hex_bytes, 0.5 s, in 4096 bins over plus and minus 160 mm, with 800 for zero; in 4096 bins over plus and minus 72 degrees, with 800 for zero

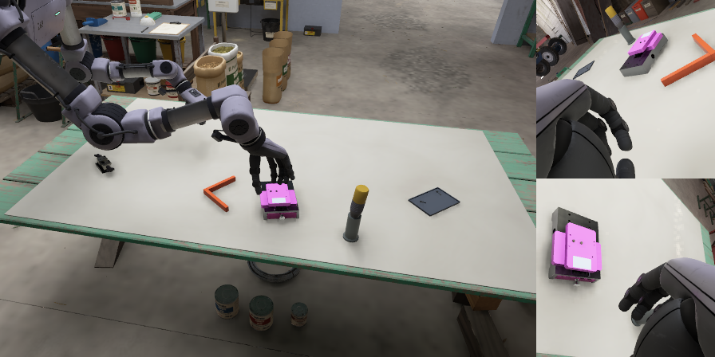R 7 598 819, 11 95 -29, 58 18 80, 66, tips 14 6 124, 24 87 125, 5 87 125, -14 88 122, -37 88 110. L -255 706 1360, 14 98 -10, -81 18 55, 0, tips 15 -35 108, 22 -58 109, 5 -43 74, -11 -40 66, -27 -38 59. Base. Camera 827, 1 58 82, 100 -1 0

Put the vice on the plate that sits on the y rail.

800800800800800800511800800800800800800800800800800800800800800800800800800800800800FEE8008008008008008008008008008008008008008008003EC2F78C3
